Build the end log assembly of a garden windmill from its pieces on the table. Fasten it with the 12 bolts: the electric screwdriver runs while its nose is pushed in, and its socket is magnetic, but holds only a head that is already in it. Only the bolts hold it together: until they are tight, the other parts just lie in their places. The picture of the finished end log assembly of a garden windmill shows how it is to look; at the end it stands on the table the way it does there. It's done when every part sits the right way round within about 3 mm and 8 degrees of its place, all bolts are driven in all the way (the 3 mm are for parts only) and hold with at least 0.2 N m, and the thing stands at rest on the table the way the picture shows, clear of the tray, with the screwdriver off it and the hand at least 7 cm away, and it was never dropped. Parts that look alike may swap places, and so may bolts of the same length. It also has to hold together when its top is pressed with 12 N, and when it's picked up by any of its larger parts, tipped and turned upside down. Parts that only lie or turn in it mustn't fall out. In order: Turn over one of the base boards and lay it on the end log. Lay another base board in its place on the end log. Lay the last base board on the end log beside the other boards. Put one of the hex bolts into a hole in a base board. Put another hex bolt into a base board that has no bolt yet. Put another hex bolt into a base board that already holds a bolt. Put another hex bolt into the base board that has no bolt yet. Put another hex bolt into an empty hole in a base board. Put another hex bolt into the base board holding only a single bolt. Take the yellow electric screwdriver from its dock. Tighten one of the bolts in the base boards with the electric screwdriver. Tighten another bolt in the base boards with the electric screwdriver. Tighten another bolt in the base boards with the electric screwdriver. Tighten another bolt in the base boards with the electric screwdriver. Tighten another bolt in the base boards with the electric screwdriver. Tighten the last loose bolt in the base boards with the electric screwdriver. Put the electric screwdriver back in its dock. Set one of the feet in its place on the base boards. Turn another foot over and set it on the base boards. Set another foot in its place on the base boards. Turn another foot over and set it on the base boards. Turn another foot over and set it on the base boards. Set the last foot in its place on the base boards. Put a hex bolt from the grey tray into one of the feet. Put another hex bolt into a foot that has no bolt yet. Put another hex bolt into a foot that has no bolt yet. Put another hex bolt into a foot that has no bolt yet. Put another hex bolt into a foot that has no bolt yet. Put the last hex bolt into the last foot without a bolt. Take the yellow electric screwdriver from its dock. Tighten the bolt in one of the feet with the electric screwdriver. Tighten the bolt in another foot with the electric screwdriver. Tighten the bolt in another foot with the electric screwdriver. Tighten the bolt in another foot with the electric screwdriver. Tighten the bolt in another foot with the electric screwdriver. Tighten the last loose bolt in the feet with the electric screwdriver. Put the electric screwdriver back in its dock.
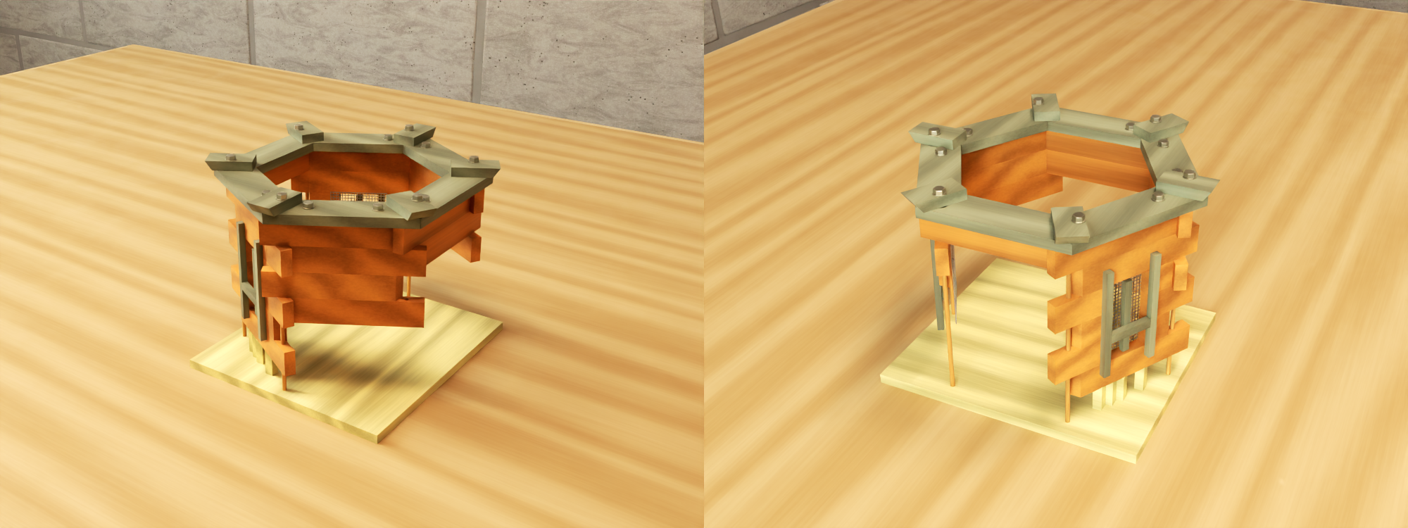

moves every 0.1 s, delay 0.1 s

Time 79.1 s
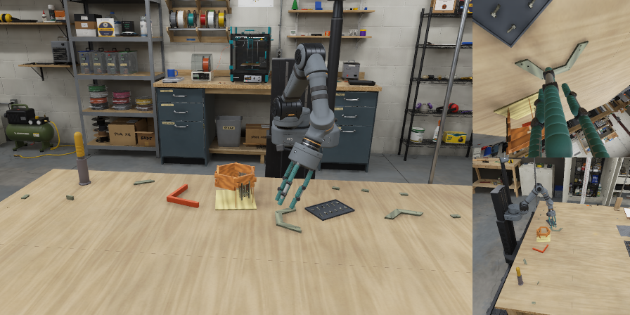C520 R540639522460590481542500409049e562523567

R492501492490537486500
R493500492492537486500
R493500492493537486500
R493501493494538487500
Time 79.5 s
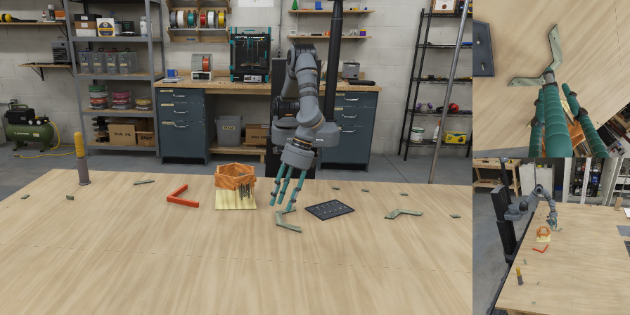C520 R537639518471595487485482403049e555524566

R493502493495539488500
R493501492496539488500
R493501492497539489500
R493500493498538490500
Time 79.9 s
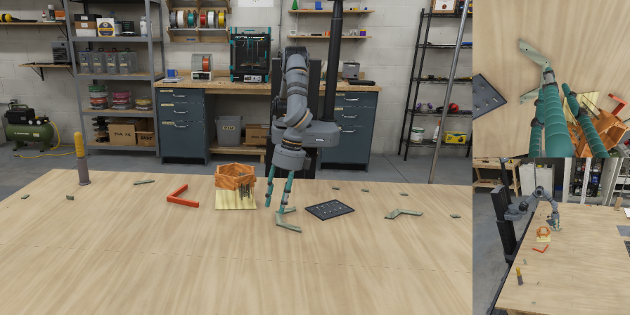C520 R534639515484598493430483431049e548526563

R494501493499537491500
R495501494500534492500
R495501495501529493500
R496501495501522495500
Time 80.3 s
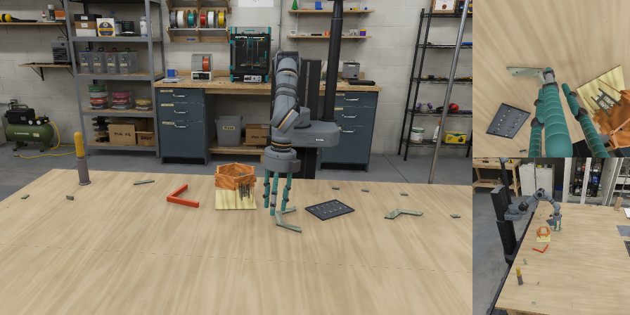C520 R531639512495600498402494480049e542530560

R497502496501517497500
R498502497501510498500
hold
hold
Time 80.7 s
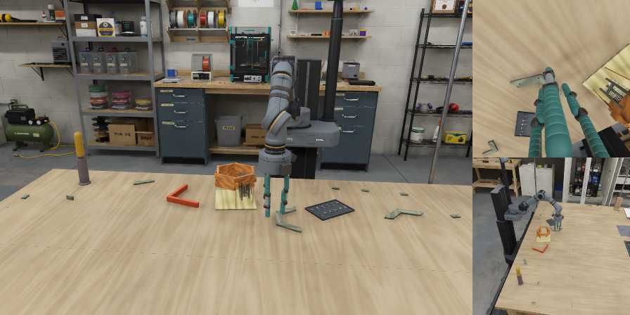C520 R529640510501600500400500507049e539533558

hold
hold
hold
hold
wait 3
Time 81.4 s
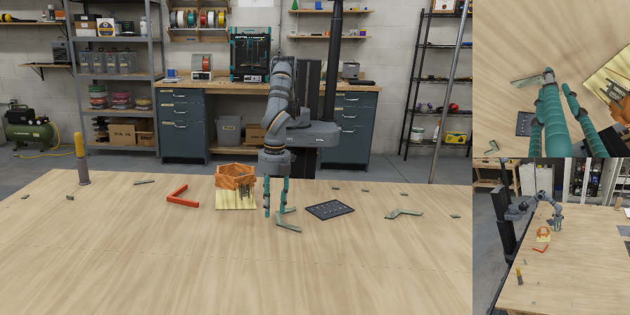C520 R529640510501600500400501507049e539533558

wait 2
R501501501
R504505505
R508509508499499500500
R511512510
R510513510500499501500
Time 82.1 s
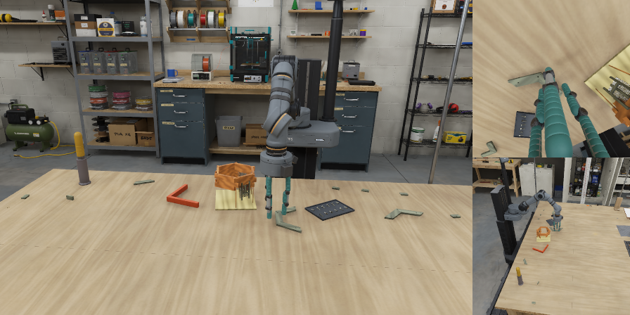C520 R532643513501600499400501506049e540533558

R507513506
R503512502
R501507501
hold
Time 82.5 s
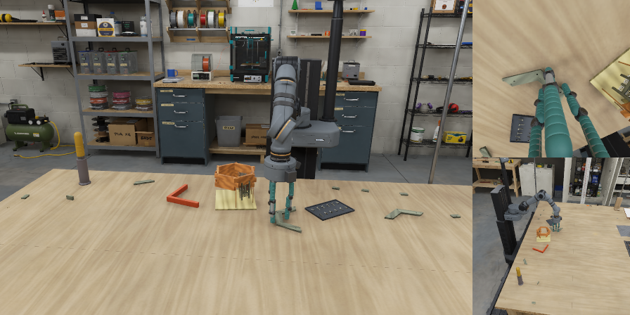C520 R534648515500600500400500505049e542533557

hold
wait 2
R499501500
R499502501
R500503501
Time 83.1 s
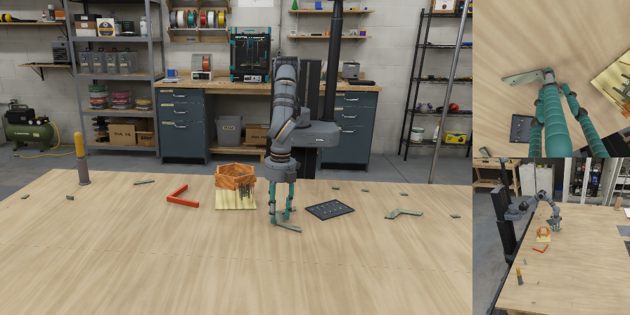C520 R534648515500600500400500505049e542534557

R500503500
R500502500
R500500500
hold
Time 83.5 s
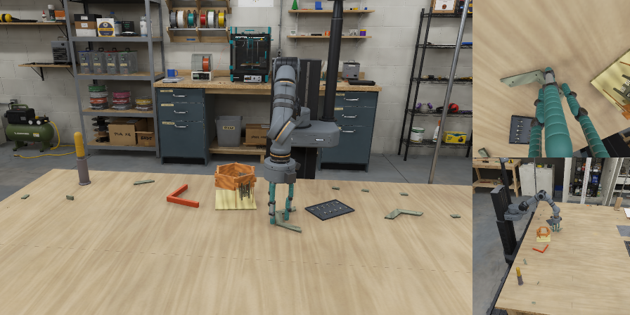C520 R534649515500600500400500505049e542534557

hold
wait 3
R500500500500500500482
hold
hold
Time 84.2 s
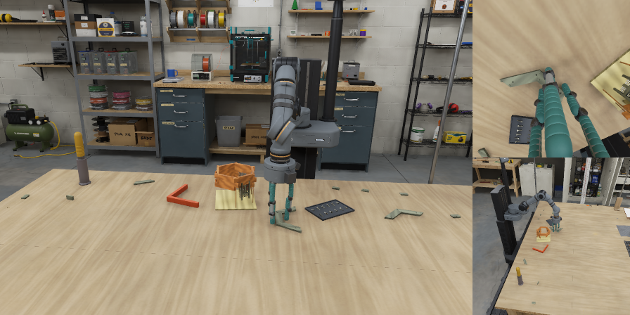C520 R534649515500600500400500505047e542534557

hold
hold
hold
R500500500500500500494
hold
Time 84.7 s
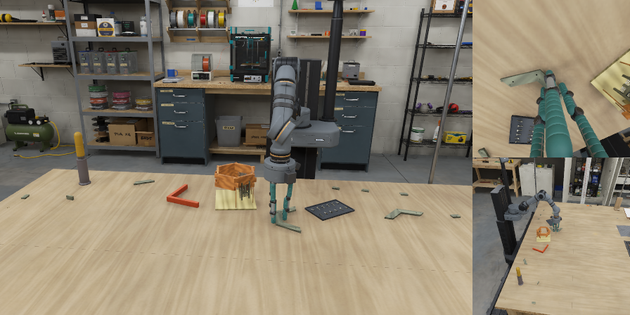C520 R534649515500600499400500505035e542534557

hold
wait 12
R500492500500501500500
R500482500500504500500
R500474501500515500500
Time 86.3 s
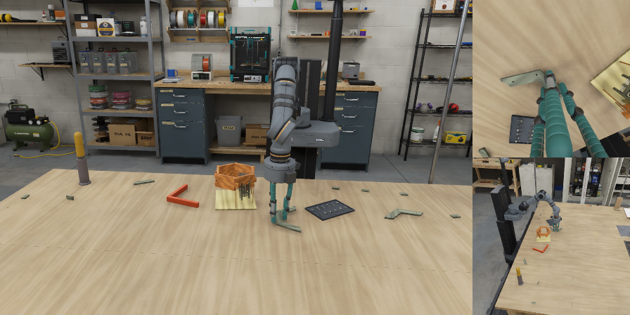C520 R534648515500600499400500506035e542533557

R500471501500529500500
R500468500500537499500
R500465500501541500500
R500464501501542500500
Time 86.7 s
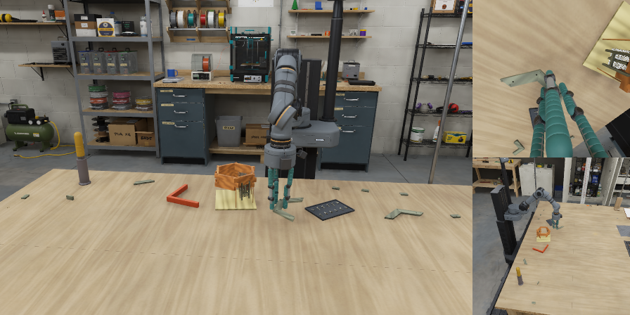C520 R534635515500600499409501542035e543527563

R501464501501543500500
R500465501500543500500
R499466501500543500500
R496470508501542500500
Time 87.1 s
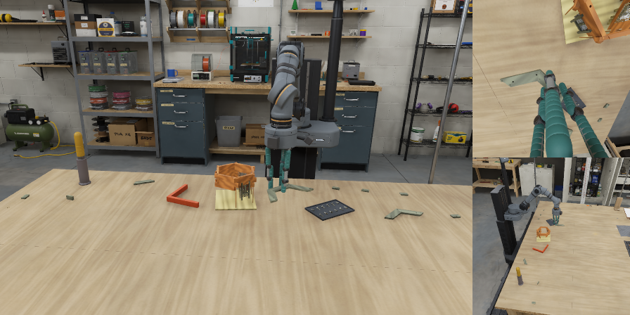C520 R534619516500600499453501588035e546521568

R492474516501542500500
R488484524500543500500
R486493529501543500500
R486498531501542500500
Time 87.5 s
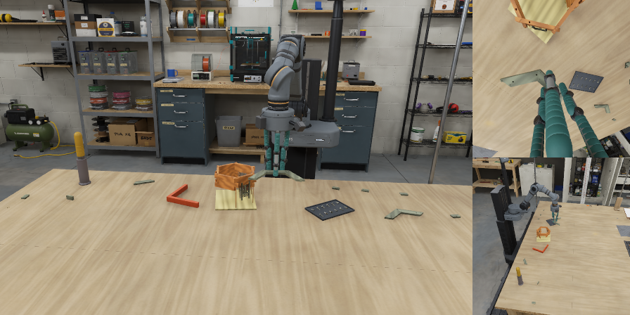C520 R531608522500600499516501599035e548516576

R485500531501542500500
R485500532501543500500
R484499532501543500500
R483501531501541500500
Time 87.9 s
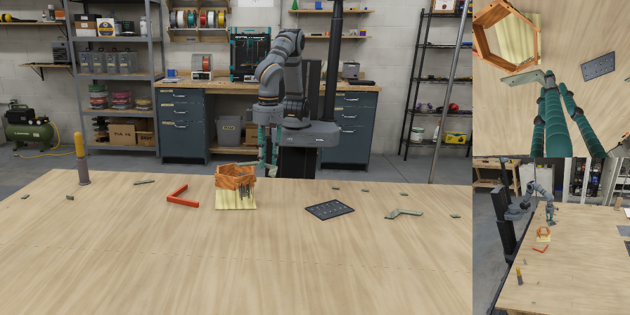C520 R524608536500600499573501569035e548511586

R484503530501540500500
R487506525501535500500
R491509518501528500500
R495512510501517501500
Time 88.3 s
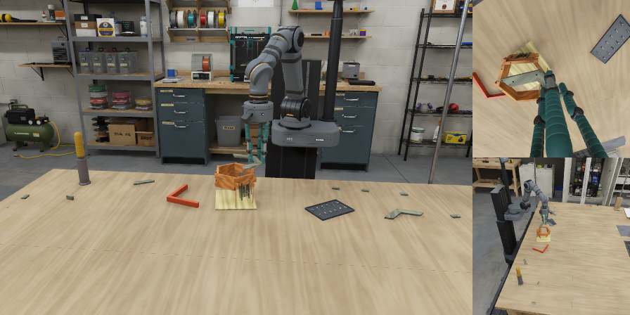C520 R518609549501600499599500516035e548509593

R498513504501506501500
R500509502
R500503500500500500500
hold
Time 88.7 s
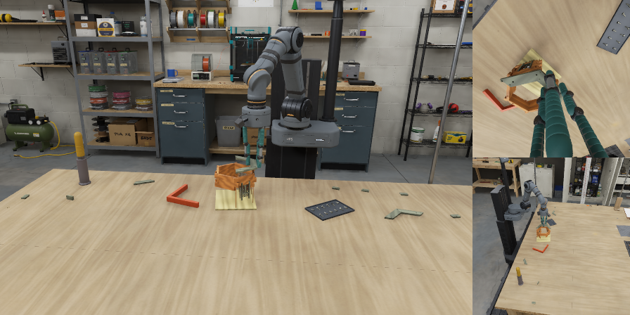C520 R517614551500600500600500501035e547510592

hold
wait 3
R500502501500499500500
R500505504500498500500
R499507505500497500500
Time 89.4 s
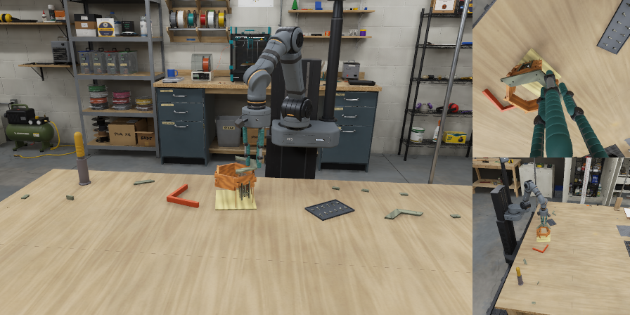C520 R517614552500600500600500501035e547510592

R498504503
hold
R500500500
hold
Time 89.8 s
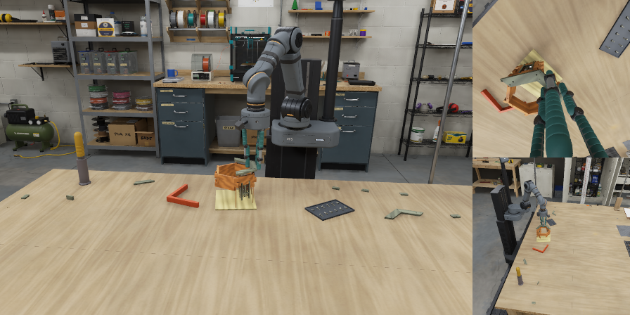C520 R516616553500600500600500504035e547510592

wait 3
R500501500
R500503499
R500503499500500501500
R501502499
R501501500
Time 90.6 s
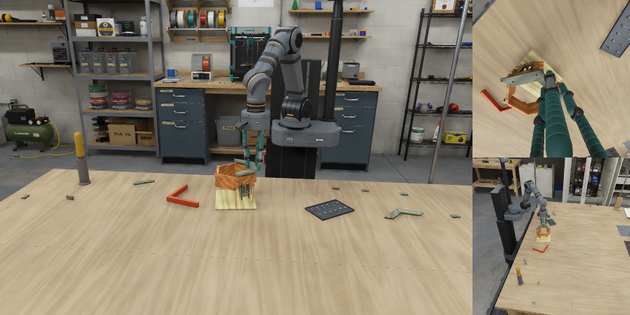C520 R516617553500600500600500504035e546510591

R500501500
R500502500
hold
R500501500
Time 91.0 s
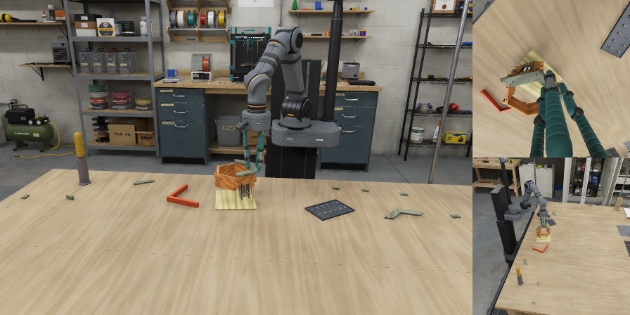C520 R516618553499600500600501504035e547510591

R500501500
R500502500
R500502500
R500502500
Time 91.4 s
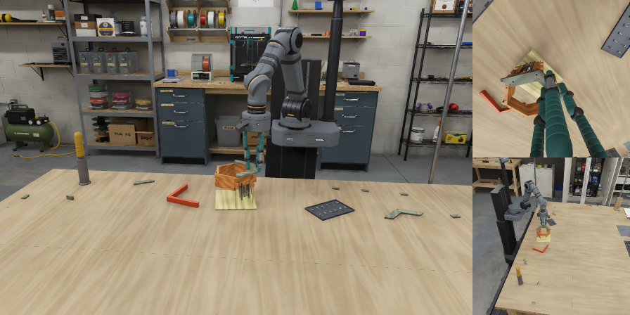C520 R516618553499600500600501504035e546510590

R500502500
R500502500
R500503500
hold
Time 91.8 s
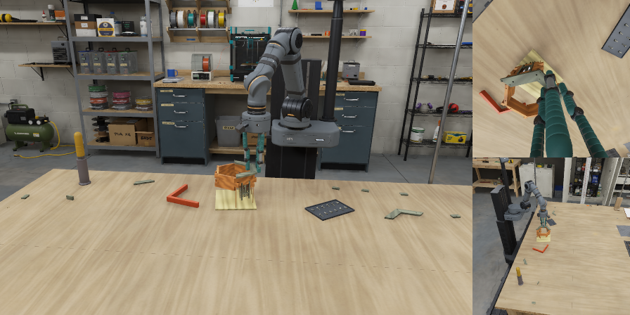C520 R516619553499600500600501504035e546510590

hold
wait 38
R500502500
R500501500500500499514
R499501500500500499511
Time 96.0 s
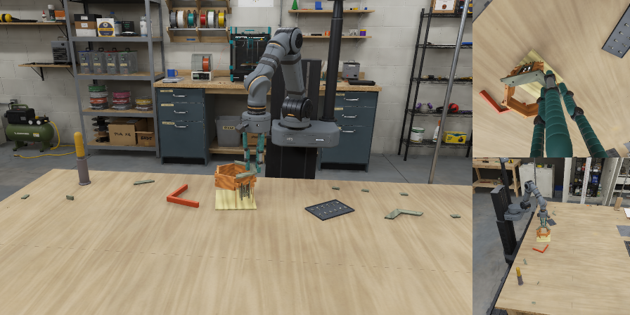C520 R516619553499600500600501504035e546510590

hold
R500500500
hold
R500499500
R500497500
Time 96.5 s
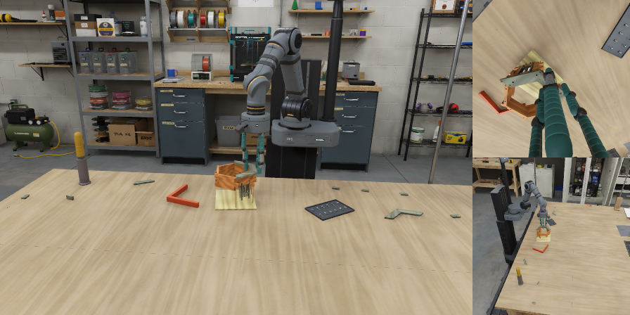C520 R516619553500600500600500504046e546510590

R500493500
R500490500500500500503
R501485499501499500500
R502479499501498500500
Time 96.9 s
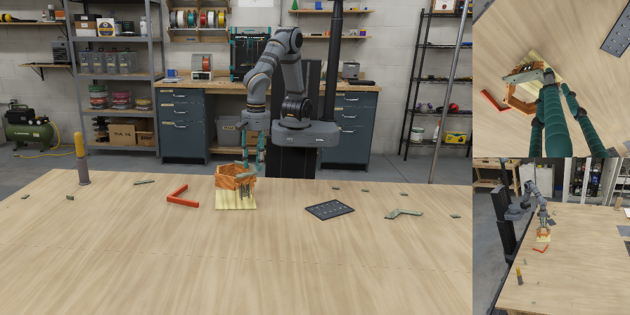C520 R516616553500600499600500504046e547510591

R511479493500492500500
R526485483500483500500
R538492476500476500500
R544498474500473500500
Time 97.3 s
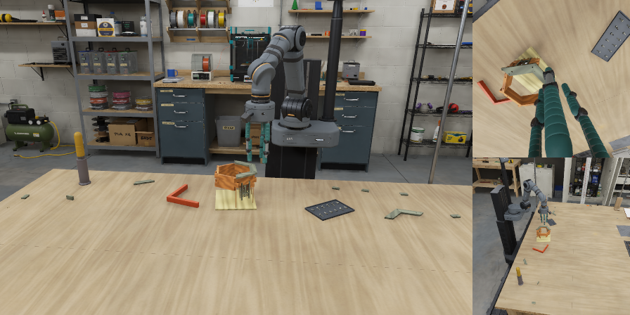C520 R522608549499600500598501517049e551509593

R545502475500473500500
R545507477500473499500
R545512478500473499500
R545516479500473499500
